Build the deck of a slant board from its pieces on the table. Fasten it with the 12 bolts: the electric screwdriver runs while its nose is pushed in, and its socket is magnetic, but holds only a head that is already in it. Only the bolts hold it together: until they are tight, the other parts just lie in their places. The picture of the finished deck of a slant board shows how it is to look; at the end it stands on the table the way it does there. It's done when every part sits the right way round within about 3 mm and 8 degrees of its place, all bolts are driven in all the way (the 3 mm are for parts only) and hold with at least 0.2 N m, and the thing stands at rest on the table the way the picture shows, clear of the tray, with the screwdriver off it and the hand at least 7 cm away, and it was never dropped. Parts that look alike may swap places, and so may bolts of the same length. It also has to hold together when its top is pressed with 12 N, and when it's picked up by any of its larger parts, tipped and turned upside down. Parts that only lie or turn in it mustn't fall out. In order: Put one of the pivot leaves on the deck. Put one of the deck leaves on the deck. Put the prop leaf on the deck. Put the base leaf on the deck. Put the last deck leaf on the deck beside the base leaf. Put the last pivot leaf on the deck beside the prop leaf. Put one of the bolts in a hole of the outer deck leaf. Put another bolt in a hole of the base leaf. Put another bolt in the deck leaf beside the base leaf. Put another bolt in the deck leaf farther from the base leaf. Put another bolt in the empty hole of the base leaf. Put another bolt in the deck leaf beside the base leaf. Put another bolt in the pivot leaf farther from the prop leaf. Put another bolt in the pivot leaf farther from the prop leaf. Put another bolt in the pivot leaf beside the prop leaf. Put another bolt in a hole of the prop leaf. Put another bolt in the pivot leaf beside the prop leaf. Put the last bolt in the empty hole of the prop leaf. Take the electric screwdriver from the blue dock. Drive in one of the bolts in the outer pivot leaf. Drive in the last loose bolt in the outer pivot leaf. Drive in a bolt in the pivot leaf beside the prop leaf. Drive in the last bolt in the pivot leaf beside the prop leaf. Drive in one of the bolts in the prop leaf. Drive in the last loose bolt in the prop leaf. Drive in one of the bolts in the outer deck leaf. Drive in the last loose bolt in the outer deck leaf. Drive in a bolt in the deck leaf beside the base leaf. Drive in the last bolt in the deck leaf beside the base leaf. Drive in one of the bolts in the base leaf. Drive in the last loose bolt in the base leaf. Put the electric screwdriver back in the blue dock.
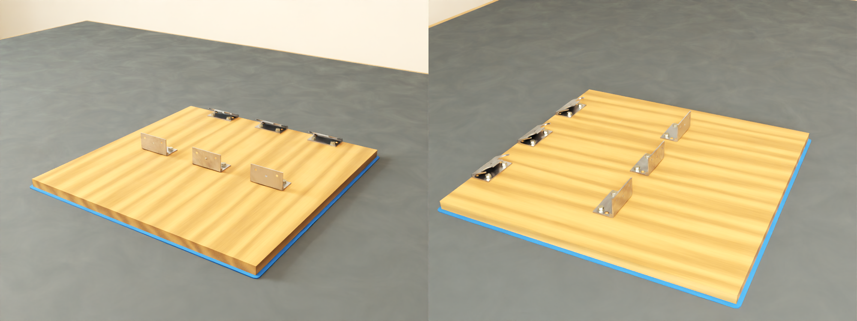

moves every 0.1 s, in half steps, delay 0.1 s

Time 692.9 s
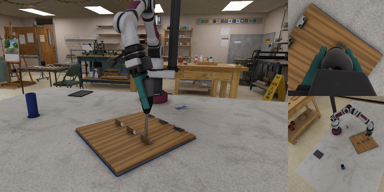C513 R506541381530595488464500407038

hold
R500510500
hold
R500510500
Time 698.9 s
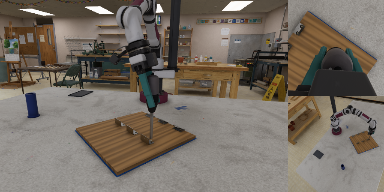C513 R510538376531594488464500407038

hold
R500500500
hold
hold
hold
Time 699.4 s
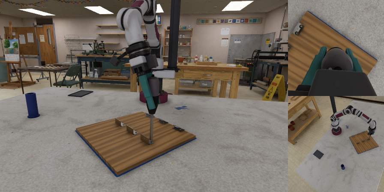C513 R510539376531594488464500407038

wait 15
R500502500
hold
R500500500
hold
hold
hold
hold
hold
R500504500
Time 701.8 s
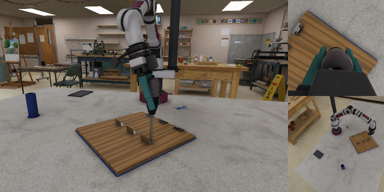C513 R510539376531594488464500407038

R500510500
R499514502
R499514502
hold
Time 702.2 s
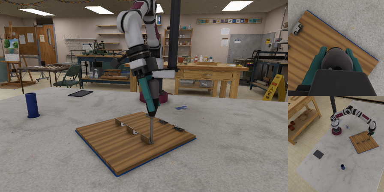C513 R510541376531594488464500407038

hold
R500508500
R500510500
hold
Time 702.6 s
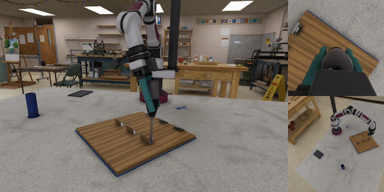C513 R510541376531594488464500407038

hold
hold
R499510502
hold
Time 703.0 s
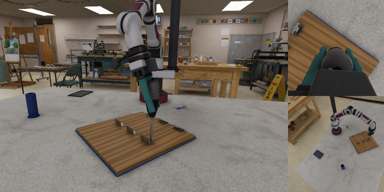C513 R510541376531594488464500407038

hold
hold
hold
R500510500
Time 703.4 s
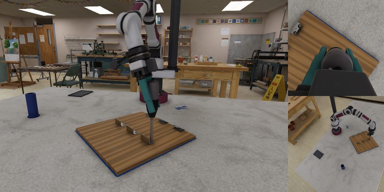C513 R510541376531594488464500407038

hold
hold
hold
R499510502
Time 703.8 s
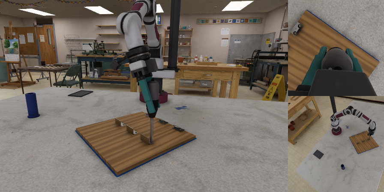C513 R510542376531594488464500407038

hold
hold
R500510500
hold
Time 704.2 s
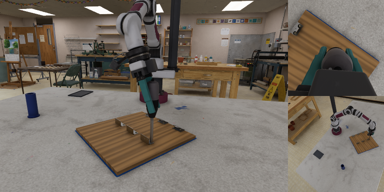C513 R510542376531594488464500407038

hold
R499510502
hold
hold
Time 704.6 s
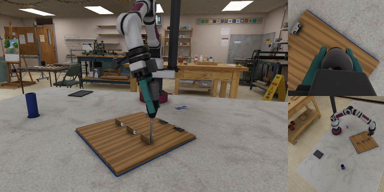C513 R510542376531594488464500407038

hold
R500512500
hold
hold
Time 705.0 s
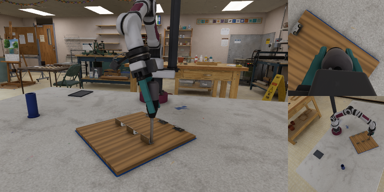C513 R510542376531594488464500407038

hold
hold
hold
hold
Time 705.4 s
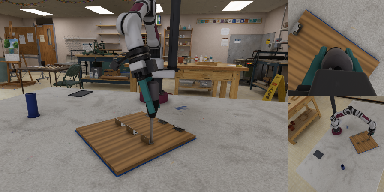C513 R510542376531594488464500407038

hold
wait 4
R499510502
R499504502
R499494502
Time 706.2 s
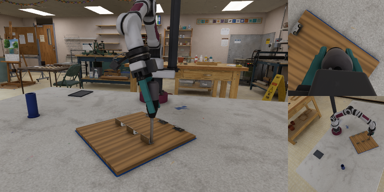C513 R510541376531594488464500407038

R498484506
R497480512
R495474526
R496474540
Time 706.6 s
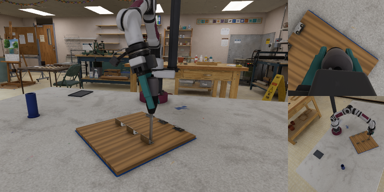C513 R509538379530594488463499407038

R493474558
R490476574
R490476589
R491478598502500501500
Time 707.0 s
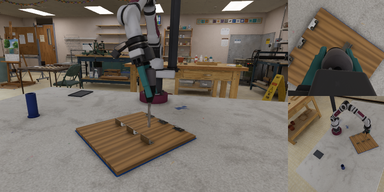C513 R508532394530594487463499407038

R491486603
R492496605
R493504603
R496508596
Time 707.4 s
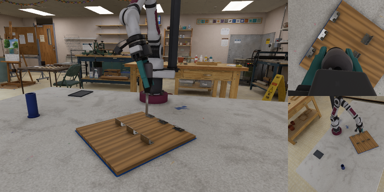C513 R506531416530594486463498407038

R498512582
R498514566
R499514549
R499512532
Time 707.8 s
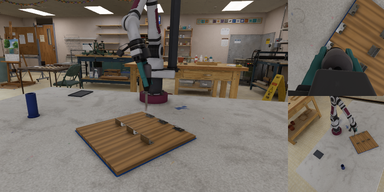C513 R506534431530594487463499407038

R501512518
R501510509
R499508502
R498506499
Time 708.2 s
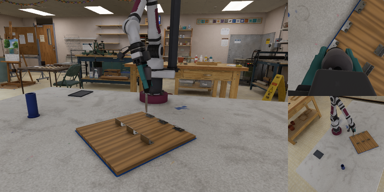C513 R506537433530595487463499407038

hold
R500498500
hold
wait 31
R500494500
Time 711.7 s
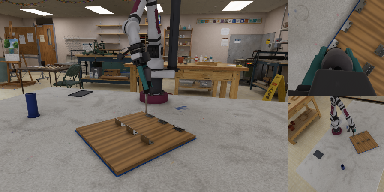C513 R506538433530595488463499407038

R503490499
R504488495
R510488487
R518488479
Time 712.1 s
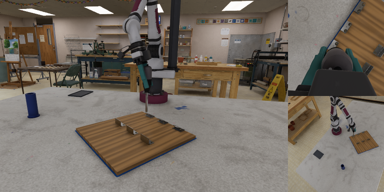C513 R507535432530595488463500407038

R518494479
R516502483
R512506488
R505506493500500500500
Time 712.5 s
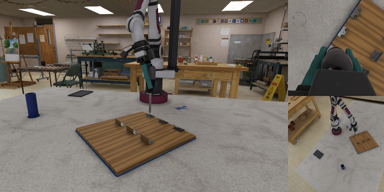C513 R511536428530595488463500407038

R501506498
R500506500
hold
hold
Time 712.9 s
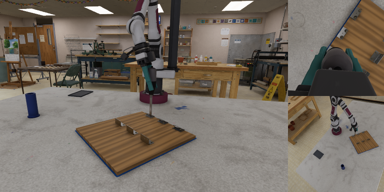C513 R511537428530595488463500407038

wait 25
R501500503
R501500507
R501500509
R501502509
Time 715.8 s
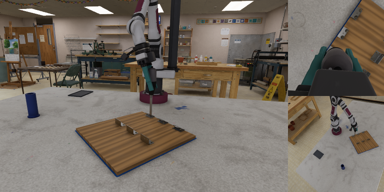C513 R511537429530595488463500407038

R500504504
R500504500
R500506500
R500506500
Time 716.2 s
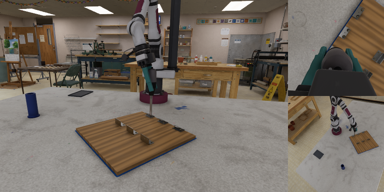C513 R511539429530595488463500407038

hold
hold
hold
hold
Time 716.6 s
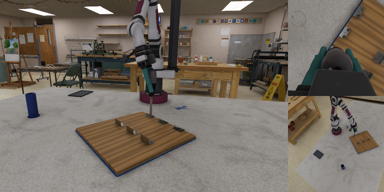C513 R511540429530595488463500407038

hold
hold
hold
R500504500
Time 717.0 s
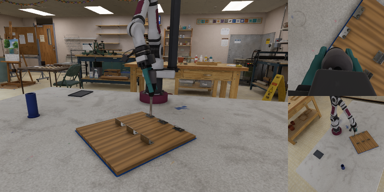C513 R511540429530595488463500407038

R500508500
R500508500
R500510500
R498508499
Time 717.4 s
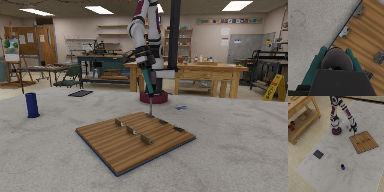C513 R511541429530595488463500407038

hold
hold
hold
hold
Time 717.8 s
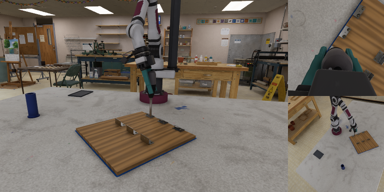C513 R511541429531594488463500407038

hold
hold
hold
hold
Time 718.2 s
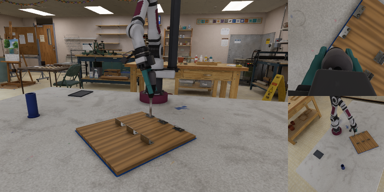C513 R511541429531594488463500407038

R502504501
hold
R502506501
hold
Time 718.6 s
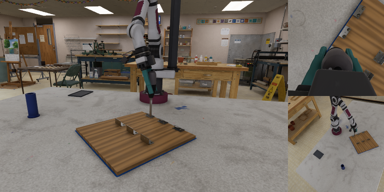C513 R511541429530595488463500407038

hold
hold
R502506501
hold
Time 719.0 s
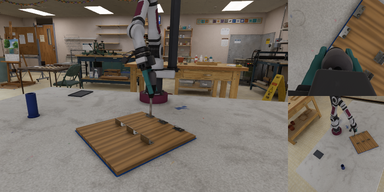C513 R511541429530595488463500407038

hold
R502506501
hold
hold
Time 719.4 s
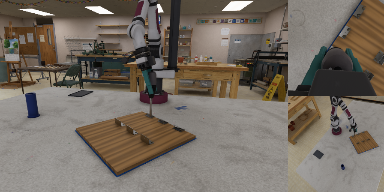C513 R511541429530595488463500407038

R500506500
hold
R502506501
hold
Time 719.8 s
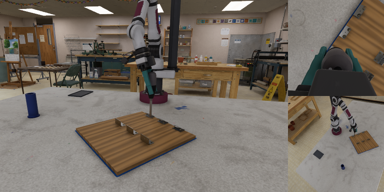C513 R511542429530595488464500407038

hold
hold
hold
hold
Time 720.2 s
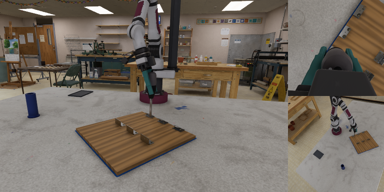C513 R511542429530595488463500407038

hold
hold
hold
hold
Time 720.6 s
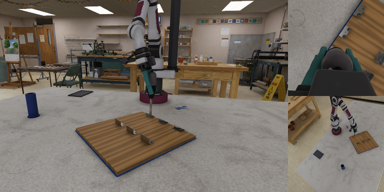C513 R511542429530595488463500407038

hold
hold
hold
hold
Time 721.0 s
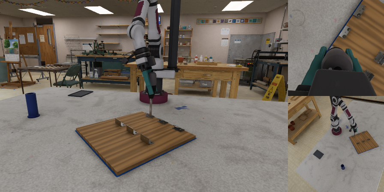C513 R511542429530595488463500407038

hold
hold
hold
hold
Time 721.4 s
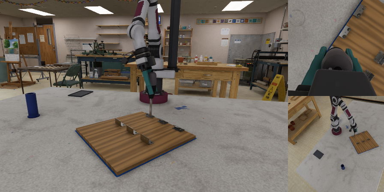C513 R511542429530595488463500407038

R501504503
R501498503
R499488502
R499480502
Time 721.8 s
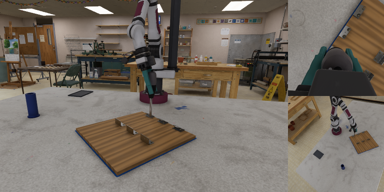C513 R511541429530595487463499407038

R495474507
R486472512
R481478514
R480490516
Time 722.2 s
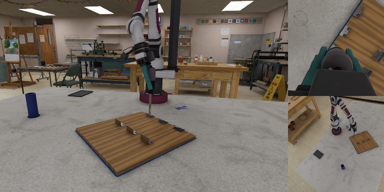C513 R509536431530595488463499407038

R486500513501498498500
R491506507
R497508501
R500506500
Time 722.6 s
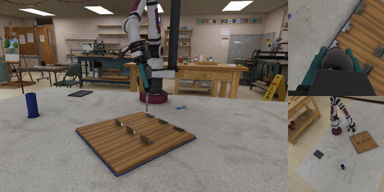C513 R506536433531594488464500407038

R500504500
hold
hold
hold
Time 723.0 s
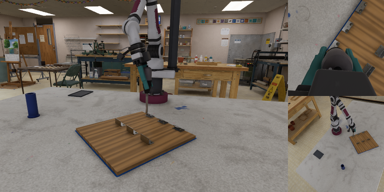C513 R507537433531594488464500407038

hold
hold
hold
hold
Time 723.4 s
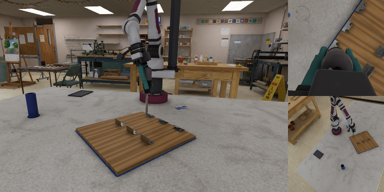C513 R507537433531594488464500407038

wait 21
R499498502
R500500504
R499500506
R499500506
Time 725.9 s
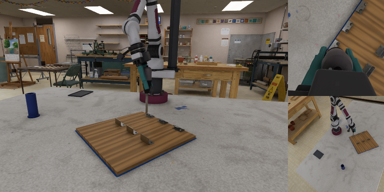C513 R507537434531594488464500407038

R500502504
R499504502
R499504502
R500504500
